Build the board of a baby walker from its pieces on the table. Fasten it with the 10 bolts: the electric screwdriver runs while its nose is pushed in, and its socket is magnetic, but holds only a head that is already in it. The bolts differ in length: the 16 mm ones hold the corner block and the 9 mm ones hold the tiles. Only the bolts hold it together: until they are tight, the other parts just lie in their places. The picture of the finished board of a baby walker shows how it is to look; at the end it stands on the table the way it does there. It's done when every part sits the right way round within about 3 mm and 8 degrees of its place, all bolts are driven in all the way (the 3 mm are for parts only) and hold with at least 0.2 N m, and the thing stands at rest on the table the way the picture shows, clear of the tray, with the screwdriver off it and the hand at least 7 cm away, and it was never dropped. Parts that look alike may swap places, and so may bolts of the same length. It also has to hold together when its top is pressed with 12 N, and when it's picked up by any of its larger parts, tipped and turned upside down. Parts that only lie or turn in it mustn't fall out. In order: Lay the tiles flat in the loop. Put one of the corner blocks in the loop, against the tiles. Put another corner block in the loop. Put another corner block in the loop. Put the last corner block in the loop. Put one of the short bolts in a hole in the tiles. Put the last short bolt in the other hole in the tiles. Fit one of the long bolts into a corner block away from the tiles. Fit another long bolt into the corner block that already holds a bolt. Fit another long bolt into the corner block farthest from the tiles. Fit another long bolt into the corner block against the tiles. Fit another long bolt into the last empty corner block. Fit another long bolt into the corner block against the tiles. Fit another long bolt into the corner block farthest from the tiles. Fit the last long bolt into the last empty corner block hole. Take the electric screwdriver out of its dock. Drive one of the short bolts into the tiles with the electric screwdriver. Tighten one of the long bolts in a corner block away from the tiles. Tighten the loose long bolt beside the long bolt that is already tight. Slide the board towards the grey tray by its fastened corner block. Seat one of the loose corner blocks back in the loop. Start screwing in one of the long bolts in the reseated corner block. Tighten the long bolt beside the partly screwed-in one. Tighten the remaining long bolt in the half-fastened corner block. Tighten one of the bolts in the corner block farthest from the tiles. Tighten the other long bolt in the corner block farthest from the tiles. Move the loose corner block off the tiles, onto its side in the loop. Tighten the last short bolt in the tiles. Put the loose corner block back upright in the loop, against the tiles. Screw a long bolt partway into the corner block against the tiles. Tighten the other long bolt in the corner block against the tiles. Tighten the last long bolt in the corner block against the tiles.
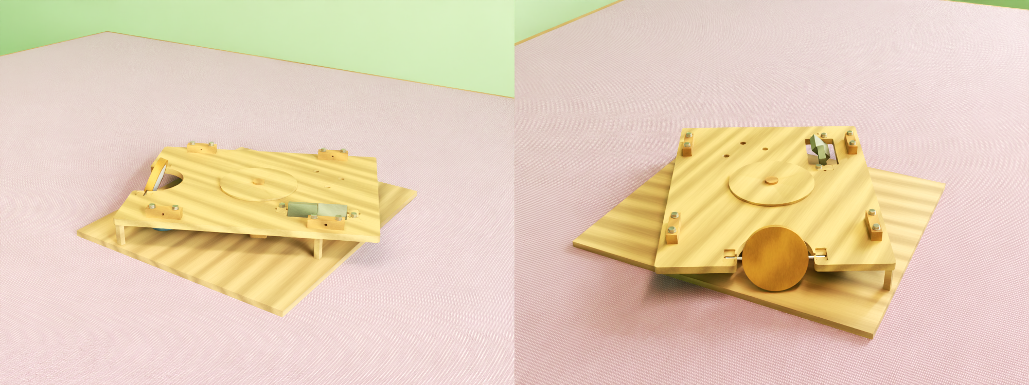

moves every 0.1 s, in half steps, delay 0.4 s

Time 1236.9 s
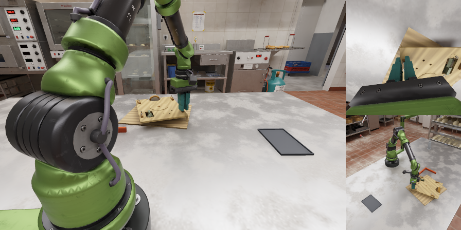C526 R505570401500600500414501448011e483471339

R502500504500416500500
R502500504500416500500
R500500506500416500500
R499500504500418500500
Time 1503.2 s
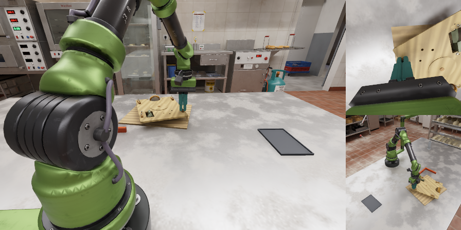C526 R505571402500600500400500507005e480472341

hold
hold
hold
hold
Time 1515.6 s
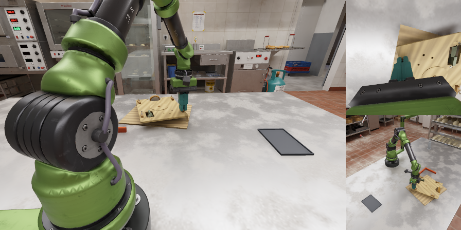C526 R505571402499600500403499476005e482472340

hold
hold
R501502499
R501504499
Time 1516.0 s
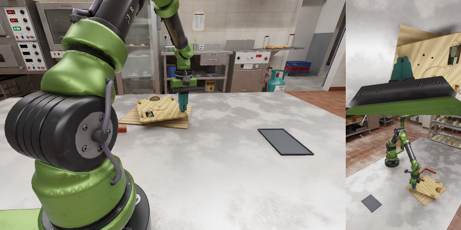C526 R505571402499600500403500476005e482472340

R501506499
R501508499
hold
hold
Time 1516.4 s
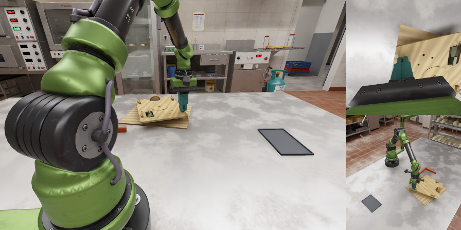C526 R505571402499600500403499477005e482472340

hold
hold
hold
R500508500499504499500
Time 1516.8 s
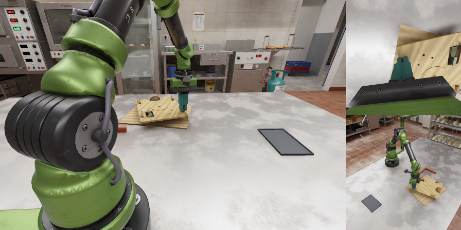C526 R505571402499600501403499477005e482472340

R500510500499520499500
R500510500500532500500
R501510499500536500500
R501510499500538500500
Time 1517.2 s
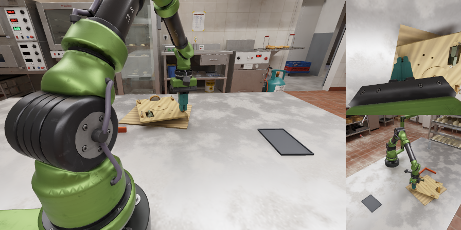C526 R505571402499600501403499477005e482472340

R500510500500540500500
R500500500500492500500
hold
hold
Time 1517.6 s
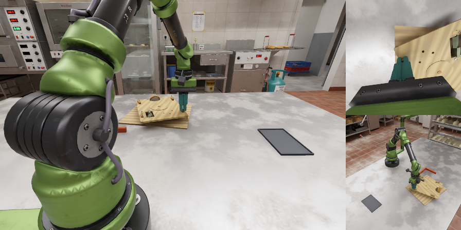C526 R505571402500600501400500498005e481472340

hold
hold
hold
hold
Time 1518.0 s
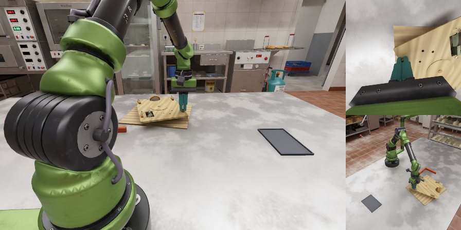C526 R505571402499600501400499498005e481472340

hold
R501500499500500500514
R501500499500500500506
hold
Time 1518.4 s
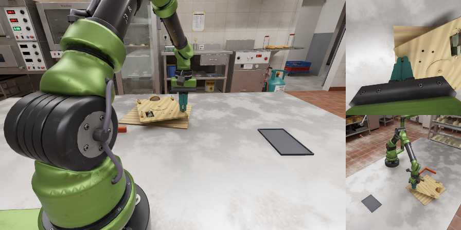C526 R505571402499600501400499498005e481472340

hold
hold
hold
hold
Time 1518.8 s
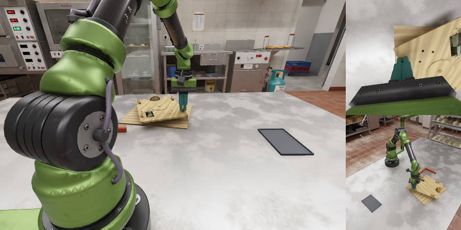C526 R505571402499600501400499498005e481472340

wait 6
R500500500499500499500
R500500500499496499500
R500500500500490500500
R500500500500482500500
R500500500500476500500
R500500500500476500500
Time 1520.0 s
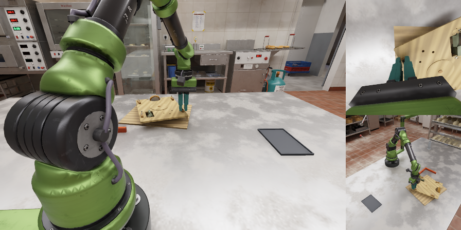C526 R505571402500600500400500498011e480472340

R501500501500480500500
R501500501500488500500
R500500500
hold
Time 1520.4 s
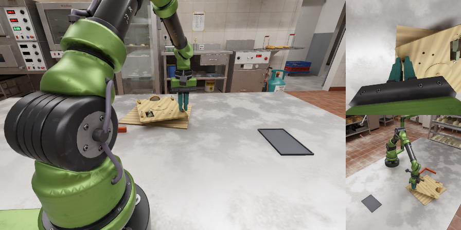C526 R505571402500600500401500486011e481472340

hold
hold
hold
hold
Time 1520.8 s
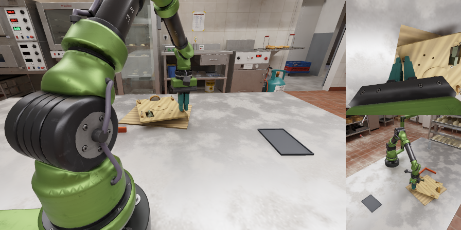C526 R505571402500600500403500477011e482472340

R500500500500498500489
hold
hold
hold
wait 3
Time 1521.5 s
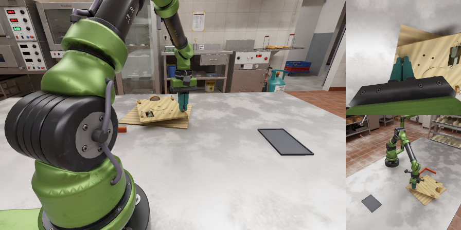C526 R505571402500600500403500476005e482472340

hold
hold
hold
hold
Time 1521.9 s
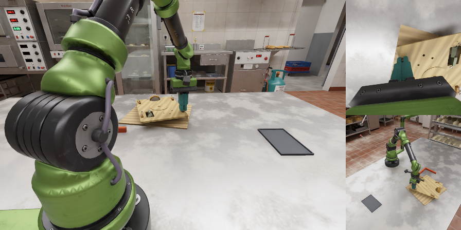C526 R505571402500600500403500476005e482472340

R501504501
R500506503
R500510503
hold
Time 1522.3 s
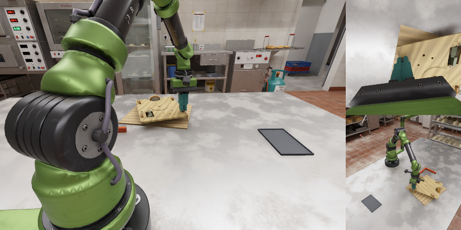C526 R505571402500600500403500476005e482472340

hold
hold
hold
hold
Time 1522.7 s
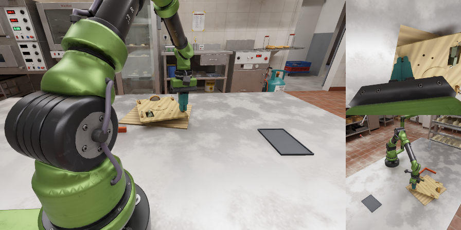C526 R505571402500600500403500476005e482472340

hold
R500512503501506499500
R500512503501520499500
R499510501500532500500
R500510500500538500500
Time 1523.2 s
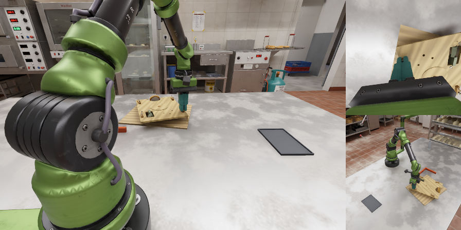C526 R505571402500600500403500476005e482472340

R500510500500540500500
R500510500500540500500
R500510500500534500500
hold
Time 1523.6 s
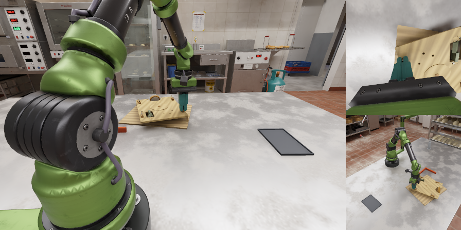C526 R505571402500600500401500489005e481472340

R499510499500506500500
hold
hold
hold
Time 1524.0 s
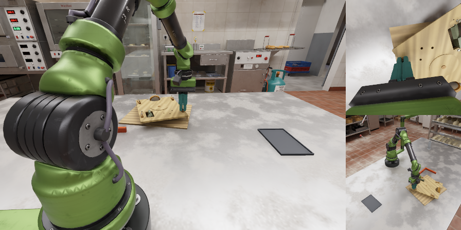C526 R505571402500600500401500515005e479472341

R499508499
R501504499
R501502499500502500515
R501500499500502500506
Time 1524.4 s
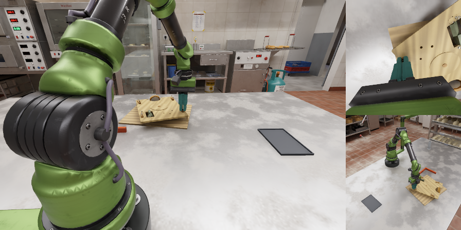C526 R505571402500600500401500517005e479472341

hold
hold
hold
hold
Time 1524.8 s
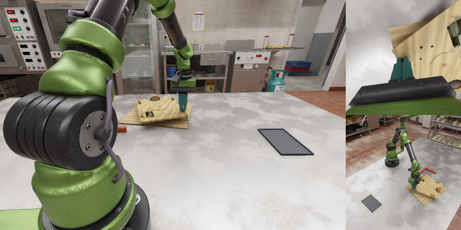C526 R505571402500600500402500518005e479472341

hold
hold
hold
hold
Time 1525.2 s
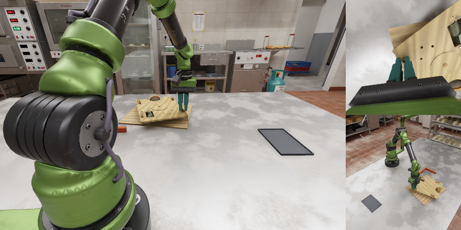C526 R505571402500600500402500518011e479472341

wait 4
R500500500500494500500
R499500501500486500500
R499500501500476500500
R500500500500468500500
R501500501500464500500
R500500500500462500500
R499500501500468500500
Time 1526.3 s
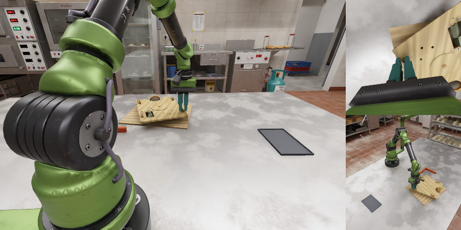C526 R505571402500600500401500513011e479472341

R500500500500476500500
R499500501500486500500
hold
hold
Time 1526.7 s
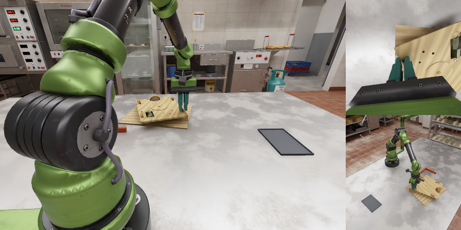C526 R505571402500600500401500488011e481472341

hold
hold
hold
hold
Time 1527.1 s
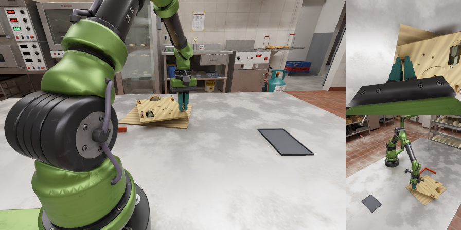C526 R505571403500600500403500476011e482472340

R500500500500500500489
hold
hold
hold
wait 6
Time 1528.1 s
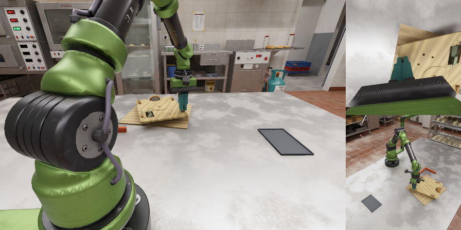C526 R505571403500600500403500476005e482472340

hold
hold
hold
R501504499
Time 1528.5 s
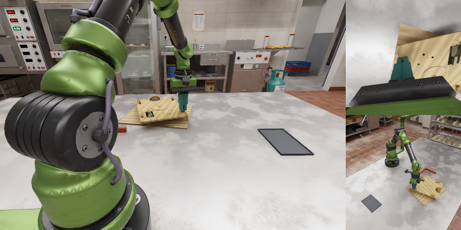C526 R505571403500600500403500477005e482472340

R501506499
R501508499
R501510499
hold
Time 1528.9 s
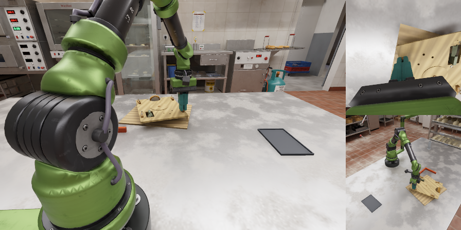C526 R505571403500600500403500477005e482472340

hold
hold
hold
hold
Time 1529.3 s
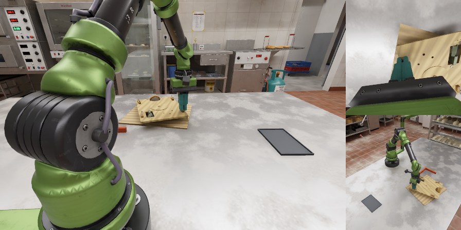C526 R505571403500600500403500477005e482472340

R501510499500504500500
R501510499500520500500
R501510499500532500500
R501510499499538499500
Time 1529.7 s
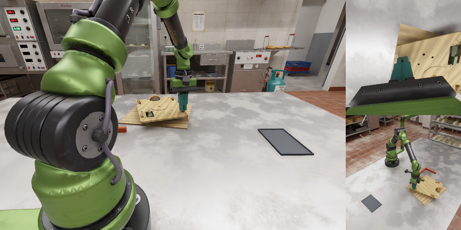C526 R505571403500600500403500477005e482472340

R501510499499540499500
R500510497500540500500
R500510497500534500500
R500510497500520500500
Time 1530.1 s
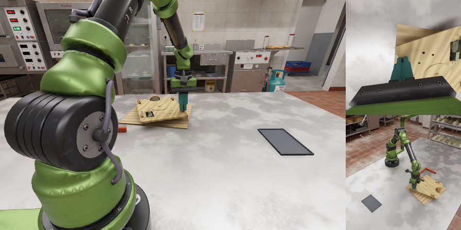C526 R505571403500600501401500489005e481472341

hold
hold
hold
hold
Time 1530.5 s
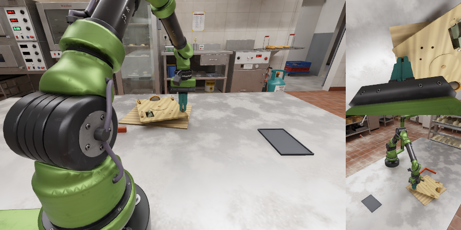C526 R505571403500600500401500515005e479472341

R500508497
R500502497499502501514
R501500496499502501506
hold
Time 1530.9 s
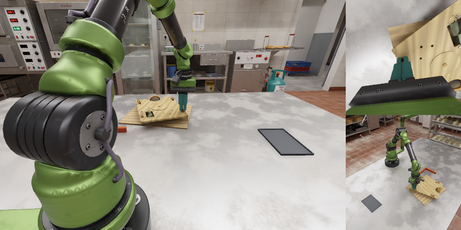C526 R505571403500600501402500517005e479472341

hold
hold
hold
hold
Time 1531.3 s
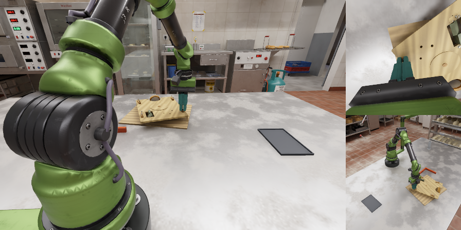C526 R505571403500600500402500518005e479472341

hold
hold
hold
hold
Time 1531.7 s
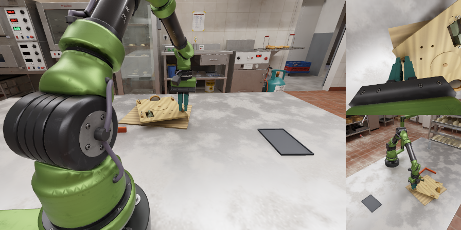C526 R505571402500600500402500518011e479472341

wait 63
R500498500500494500500
R500498497501486499500
R500498497501476499500
R500500497500468500500
R501500499500464500500
R501500499500462500500
R499500501500462500500
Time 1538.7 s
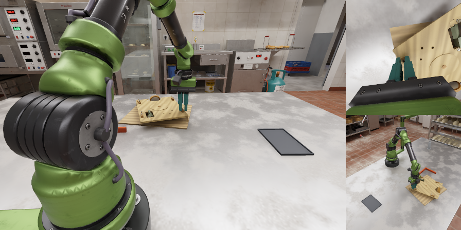C526 R505570402500600501401500511011e479472341

R500500500500464500500
R499502501500464500500
R500502500500462500500
R500502500500462500500
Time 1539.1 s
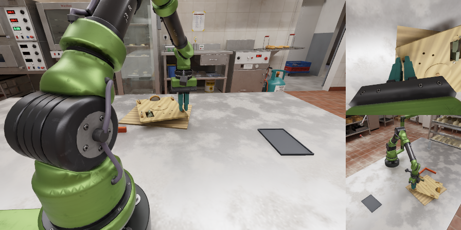C526 R505570402500600501401500488011e481472340

R497500500500464500500
R499500499500464500500
R500500500500462500500
R500500500500468500500
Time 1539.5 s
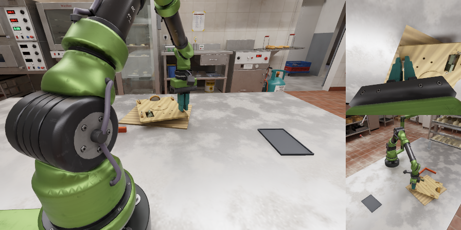C526 R505571402500600501409500458011e483472339

R500500500500476500500
R500500500
R501500501500502500500
R501500501500508500500
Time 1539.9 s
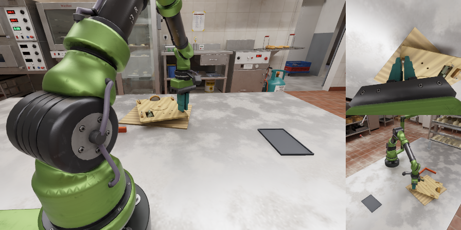C526 R505571402500600501424500435011e485472338

R500500500500510500500
hold
hold
hold
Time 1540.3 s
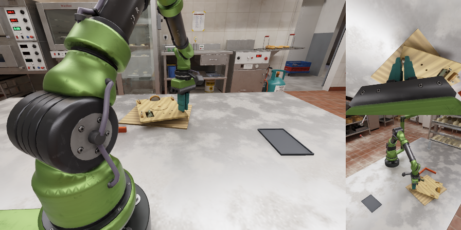C526 R505571402500600501428500431011e485472338

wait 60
R500500500500502500489
hold
hold
hold
hold
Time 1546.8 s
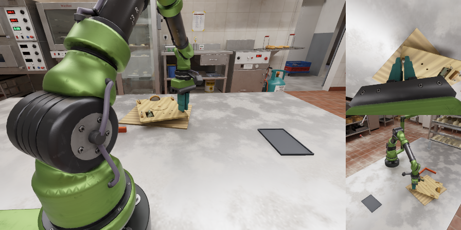C526 R505571402500600501425500433011e485472338

hold
hold
hold
hold
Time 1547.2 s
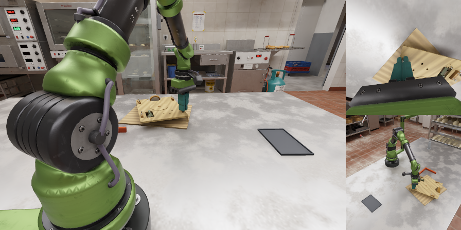C526 R505571402500600501425500434005e485472338

hold
hold
hold
hold
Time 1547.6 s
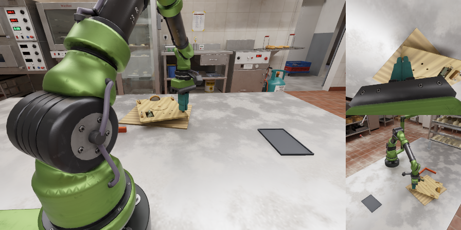C526 R505571402500600501425500434005e485472338

hold
hold
hold
hold
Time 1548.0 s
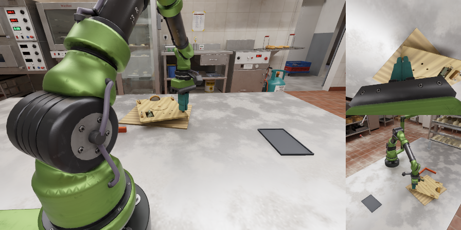C526 R505571402500600501425500434005e485472338

hold
hold
hold
hold
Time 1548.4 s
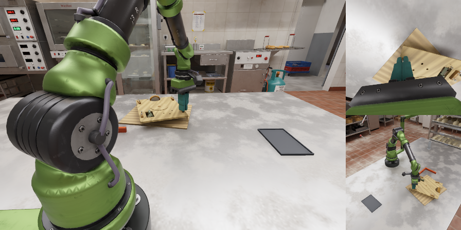C526 R505571402500600501425500434005e485472338

hold
hold
R499500501
hold
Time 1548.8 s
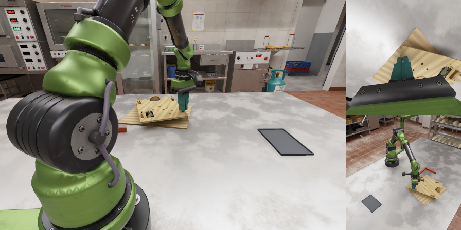C526 R505571402500600501425500434005e485472338

R499502501
R499504501
hold
hold
